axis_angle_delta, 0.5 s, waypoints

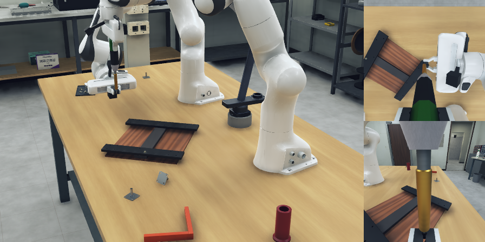R 478 -164 160, 0 99 -11, 100 0 0, 3. L 478 -154 347, 2 0 -100, 0 -100 0, 30. Camera 908 1616 789, -34 -86 -39, -93 38 -1

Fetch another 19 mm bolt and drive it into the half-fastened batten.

right rotation: -0.90 -0.40 0.16 0.2; gripper: 0.4
left position: 0.0 0.0 -0.6; rotation: -0.74 0.63 -0.22 0.9; gripper: 0.0
